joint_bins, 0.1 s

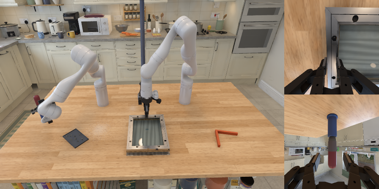R joints 6 56 38 97 28 69 48, 324 -652 161, -70 -58 -42, 64 -77 0, 60. L joints 28 38 -38 115 39 39 -1, 292 12 69, 2 0 -100, 100 0 2, 23. Camera 1246 -21 798, -86 1 -52, 2 100 -2

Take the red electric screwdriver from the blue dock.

128 128 128 128 128 128 128 180 128 128 128 128 128 128 128 0
